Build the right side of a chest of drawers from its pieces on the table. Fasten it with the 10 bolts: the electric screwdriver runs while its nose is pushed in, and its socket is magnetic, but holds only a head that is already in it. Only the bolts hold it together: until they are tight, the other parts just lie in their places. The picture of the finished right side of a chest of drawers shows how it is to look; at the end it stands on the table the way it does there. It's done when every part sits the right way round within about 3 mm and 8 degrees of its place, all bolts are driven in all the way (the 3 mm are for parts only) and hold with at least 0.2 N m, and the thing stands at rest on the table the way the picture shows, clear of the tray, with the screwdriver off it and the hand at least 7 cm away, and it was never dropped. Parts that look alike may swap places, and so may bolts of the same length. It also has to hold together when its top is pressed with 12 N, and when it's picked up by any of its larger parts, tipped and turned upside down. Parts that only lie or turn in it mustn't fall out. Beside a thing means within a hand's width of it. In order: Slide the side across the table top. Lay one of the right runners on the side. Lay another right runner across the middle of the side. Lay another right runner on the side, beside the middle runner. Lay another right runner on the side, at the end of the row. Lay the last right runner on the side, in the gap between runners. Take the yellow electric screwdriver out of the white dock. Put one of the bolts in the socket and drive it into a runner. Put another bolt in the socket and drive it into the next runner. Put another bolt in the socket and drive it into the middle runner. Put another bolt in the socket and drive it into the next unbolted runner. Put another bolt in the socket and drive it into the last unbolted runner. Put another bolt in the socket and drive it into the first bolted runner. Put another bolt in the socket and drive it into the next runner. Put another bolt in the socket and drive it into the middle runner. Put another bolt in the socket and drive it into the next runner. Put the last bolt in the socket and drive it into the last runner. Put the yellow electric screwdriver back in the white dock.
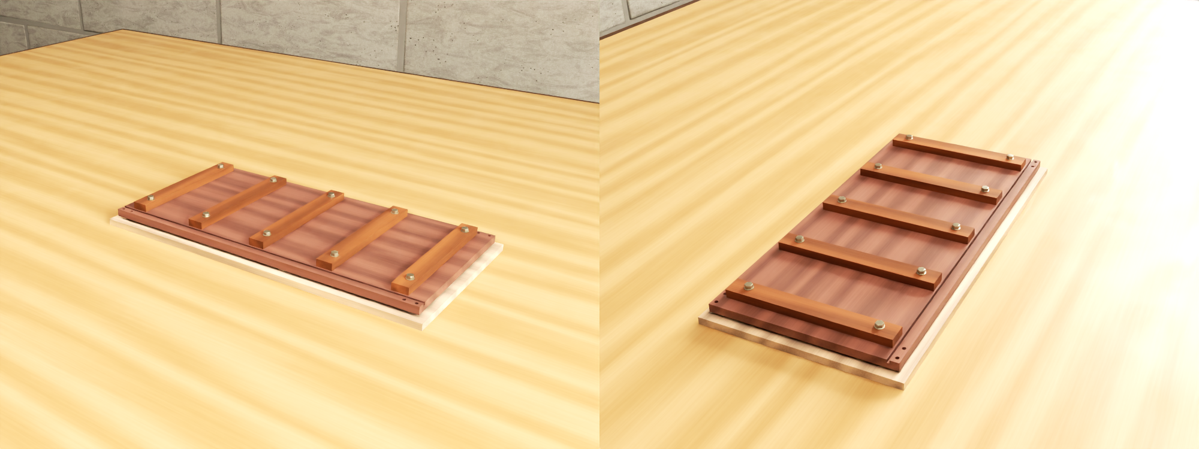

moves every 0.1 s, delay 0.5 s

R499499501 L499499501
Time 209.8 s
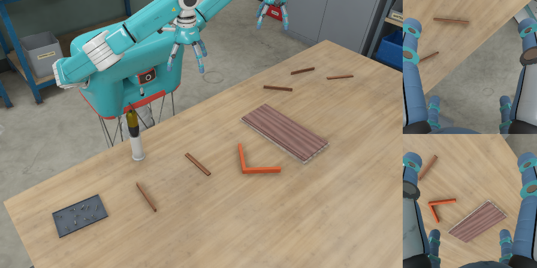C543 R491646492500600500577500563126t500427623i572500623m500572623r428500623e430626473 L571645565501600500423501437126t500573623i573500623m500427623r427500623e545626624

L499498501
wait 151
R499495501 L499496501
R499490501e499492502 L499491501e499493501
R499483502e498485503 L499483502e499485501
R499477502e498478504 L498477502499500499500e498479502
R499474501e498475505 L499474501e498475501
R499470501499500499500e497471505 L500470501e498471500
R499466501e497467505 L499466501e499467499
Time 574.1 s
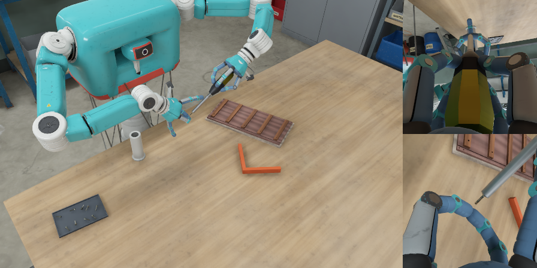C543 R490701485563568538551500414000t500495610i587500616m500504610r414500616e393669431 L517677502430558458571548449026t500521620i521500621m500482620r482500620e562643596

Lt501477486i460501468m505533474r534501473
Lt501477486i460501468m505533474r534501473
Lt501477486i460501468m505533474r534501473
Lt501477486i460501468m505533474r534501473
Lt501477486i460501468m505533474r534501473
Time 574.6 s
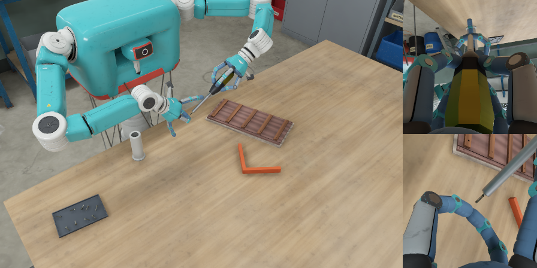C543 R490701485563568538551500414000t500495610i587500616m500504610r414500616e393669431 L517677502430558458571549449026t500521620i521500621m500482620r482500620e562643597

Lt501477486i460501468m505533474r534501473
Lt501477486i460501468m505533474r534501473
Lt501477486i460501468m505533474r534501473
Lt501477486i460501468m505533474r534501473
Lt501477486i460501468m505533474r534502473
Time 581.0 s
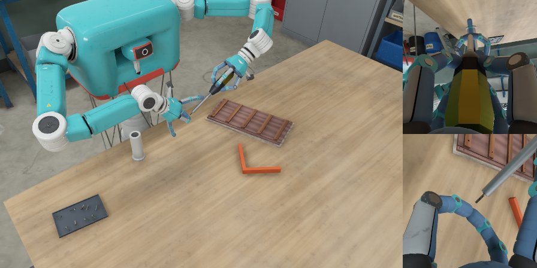C543 R490701485563568538551500414000t500495610i587500616m500504610r414500616e393669431 L517677502430558458571548449026t500521620i521500621m500482620r482500620e562643597

Lt501477486i460502468m506533475r533502474
Lt501477486i460502468m506533475r533502474
R499497500 Lt501477486i460502468m506533475r533502474
R496494499 L501497501t501477486i460502468m506533475r533502474
R493488497 L503497502t501477486i460502468m506533475r533502474
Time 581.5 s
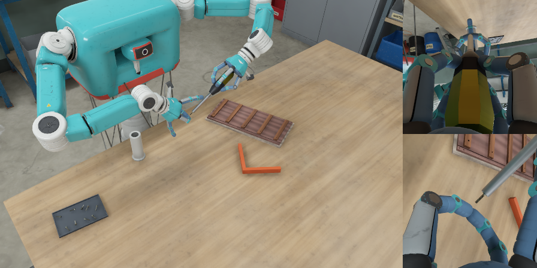C543 R490701485563568538551500414000t500495610i587500616m500504610r414500616e393669431 L517677502430558458571548449026t500521620i521500621m500482620r482500620e562643597

R491478495500500501500t500499500i503500498m500501500r497500498 L506497505t501477486i460502468m506533475r533502474
R489468494t500495501i507500495m500506501r493500495e493476491 L509497507t501477486i460502468m506533475r533502474
R490459494501501502500t500493501i509500493m500508501r491500493 L510497508500500499500t501477486i460502468m506533475r533502474
R490456493501503503500m500507501r492500494 L509497508500501497500t501476486i460502468m506533475r533502474
R488459490502505504500r496500497 L506496507501501495500t501476486i460502468m506533475r533502474
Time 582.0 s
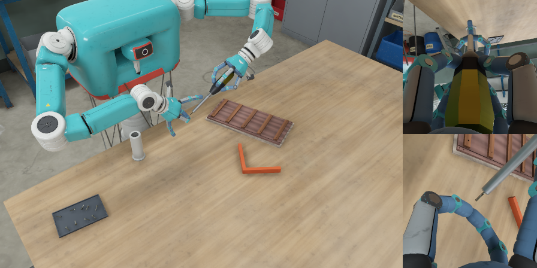C543 R489699484563568538551500414000t500495610i587500616m500504610r414500616e392669431 L518677502430558458571549449026t500521620i521500621m500482620r482500620e562643597

R485466485504507507500r498500499 L502495506502502492500t501476486i460502468m506533475r533502474
R480477477506510511500 L497494504503503490500t501477485i460502468m506533475r533502474
R476487471507514513500m500501500 L494493503503503488500t501476485i460502468m506533475r533502474
R472493467508517515500 L493493502503503487500t501476486i460502468m506533475r533502474
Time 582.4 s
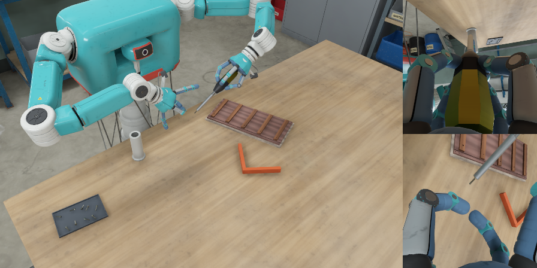C543 R486688482562569538550502414004t500490611i592500612m500508610r408500612e389660428 L521677504431559458571548449026t500521620i521500621m500482620r482500620e562643599

R468495465508518515500 L493493503503504487500t501477486i460502468m506533475r533502474
R467497463507519515500 L493493503504504488500t501477486i460502468m506533475r533502474
R468498463507519515500 L492493503504504488500t501477486i460502468m506533475r533502474
R469498463506519515500 L493493503504504488500t501476486i460502468m506533475r533502474
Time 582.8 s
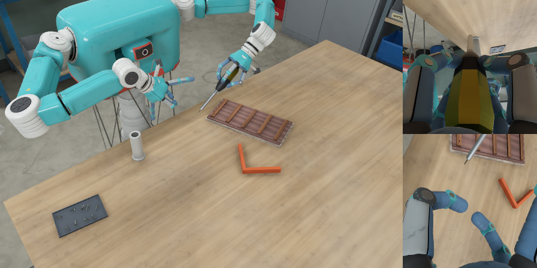C543 R478674473557574535538514408011t500487611i596500609m500512611r403500608e384649426 L522676507437568462575540448026t500521620i521500621m500482620r482500620e562639600

R468498464505520515500 L493493503504504488500t501476485i460502468m506533475r533502474
R468498464505521514500e477483506 L493493503504504488500t501476485i460502468m506533475r533502474
R467500464504521514500 L493493504504505488500t501477485i460502468m506533475r533502474
R467504465503521513500 L493494504505505488500t501477486i460502468m506533475r533502474
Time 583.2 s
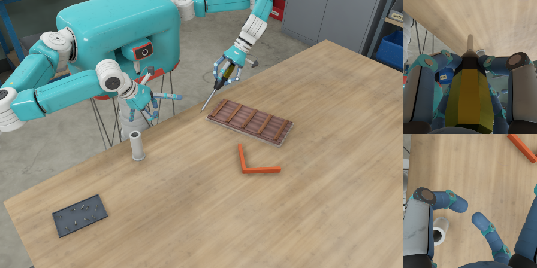C543 R464673457549582529507529405012t500487611i596500609m500513611r404500609e371643425 L520675508450581469579529446026t500521620i521500621m500482620r482500620e562633596

R469510466503520513500 L493495503505505489500t501477486i460502468m506533475r533502474
R472514467502520512500 L492493502505505489500t501477485i460502468m506533474r533502474
R473519469501519511500 L492493503505505488500t501477486i460502468m506533475r533502474
R473523471500519510500 L493493503505505488500t501477486i460502468m506533475r533502474
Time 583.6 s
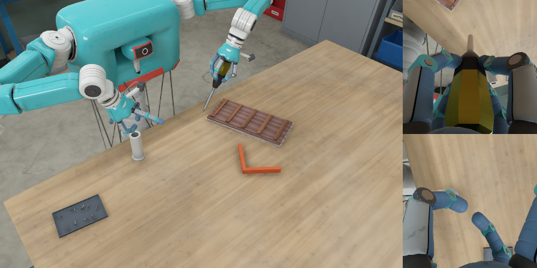C543 R451673441538589523471535411012t500487611i596500609m500513611r404500609e360637427 L517673509463590477580518442026t500521620i521500621m500482620r482500620e561627590

R474525472500518509500 L493494503505505489500t501477486i460502468m506533475r533502474
R474526471500519509500 L493495503506505490500t501477486i460502468m506533475r533502474
R474526470499519509500 L494495503506504491500t501477486i460502468m506533475r533502474
R475526470498519508500 L495497502504503492500t501477485i460502468m506533474r533502474
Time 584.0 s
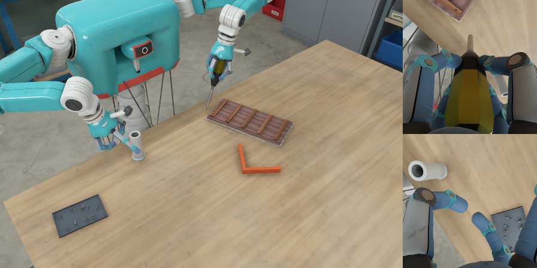C543 R437679427527595517440530426012t500487611i596500609m500513611r404500609e353634430 L515672510478597486577509437026t500521620i521500621m500482620r482500620e559622583

R475526471498518508500 L496501501503502494500t501477485i460502468m506533474r533502474
R475525471498519508500 L497504501t501477486i460502468m506533475r533502474
R476526472497519508500 L499506501501501499500t501477486i460502468m506533475r533502474
R477527474497517507500 L500507502t501477486i460502468m506533475r533502474
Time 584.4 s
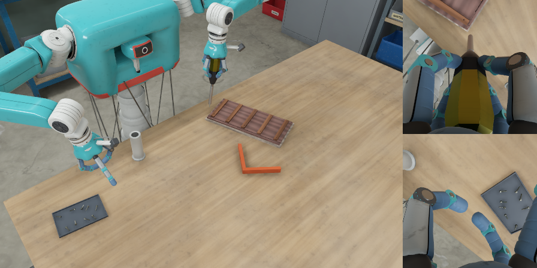C543 R426690414518598511418521446012t500487611i596500609m500513611r404500609e349635431 L513670511493600495573502432026t500521620i521500621m500482620r482500620e557617575

R479526477497515506500 L499507502t501477486i460502468m506533475r533502474
R484524483497511504500 L499506501t501477486i460502468m506533475r533502474
R490521490498507502500 L499504500t501477486i460502468m506533475r533502474
R495515496 L499502500t501477486i460502468m506533475r533502474
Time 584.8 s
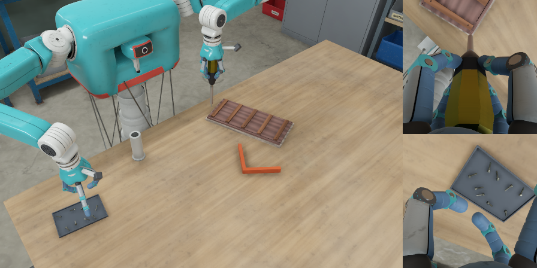C543 R416701403509599506406511467012t500487611i596500609m500513611r404500609e348638432 L511672512500600499572499431026t500521620i521500621m500482620r481500620e555616570

R498508499 Lt501477486i460502468m506533475r533502474
L499498501t501477486i460502468m506533475r533502474
R500499501 Lt501477486i460502468m506533475r533502474
Lt501477485i460502468m506533474r533502474
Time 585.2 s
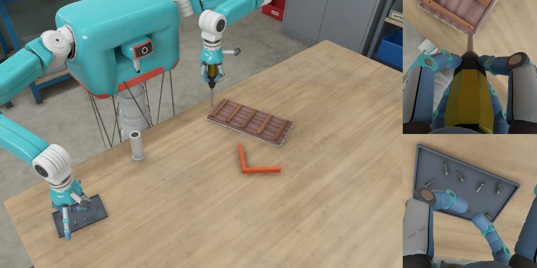C543 R407714392501600501401501490012t500487611i596500609m500513611r404500609e349643431 L512676512500600500571500430026t500521620i521500621m500482620r482500620e555618570

Lt501477485i460502468m506533474r533502474
Lt501477486i460502468m506533475r533502474
L500497501t501477486i460502468m506533475r533502474
Lt501477486i460502468m506533475r533502474
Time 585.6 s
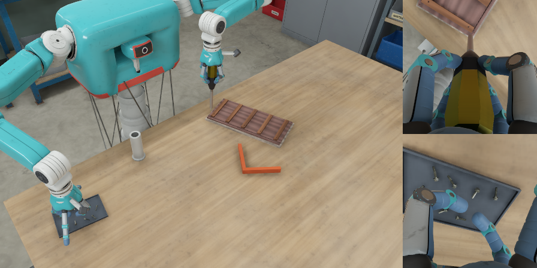C543 R406718391500600500400500492012t500487611i596500609m500513611r404500609e349645431 L511677512500600500571500430026t500521620i521500621m500482620r482500620e555619570

Lt501477485i460502468m506533474r533502474
Lt501477485i460502468m506533474r533502474
Lt501477486i460502468m506533475r533502474
Lt501477486i460502468m506533475r533502474
Lt501477485i460502468m506533474r533502474
Lt501477485i460502468m506533474r533502474
Lt501477485i460502468m506533474r533502474
Lt501477486i460502468m506533475r533502474
Lt501477486i460502468m506533475r533502474
Lt501477486i460502469m506533475r533502475
Lt501477485i460502468m506533474r533502474
Lt501477485i460502468m506533474r533502474
Lt501477485i460502468m506533474r533502474
Lt501477486i460502469m506533475r533502475
L501499501t501477486i460502469m506533475r533502475
L503501502t501477486i460502468m506533475r533502474
L506503504t501477486i460502468m506533475r533502475
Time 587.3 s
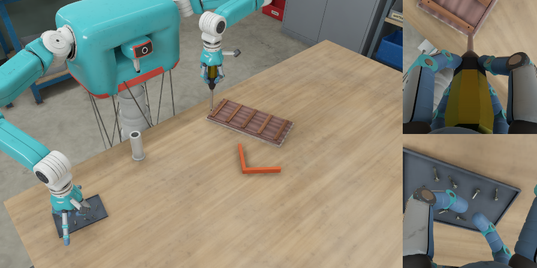C543 R406718391501600500400501491012t500487611i596500609m500513611r404500609e349645431 L512677512500600499571500430026t500521620i521500621m500482620r481500620e555619570

L507504504t501477486i460502468m506533475r533502475
L505504503t501477485i460502468m506533474r533502474
L502504502t501477485i460502468m506533474r533502474
L500502502t501477486i460502469m506533475r533502475
L500500501t501477486i460502469m506533475r533502475
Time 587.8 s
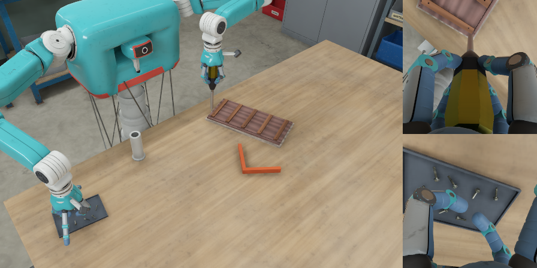C543 R406718391501600500400501491012t500487611i596500609m500513611r404500609e349645431 L512678512500600499571500430026t500521620i521500621m500482620r481500620e556619570

L499499501t501477486i460502468m506533475r533502475
Lt501477486i460502468m506533475r533502475
Lt501477486i460502468m506533475r533502475
Lt501477486i460502468m506533475r533502475
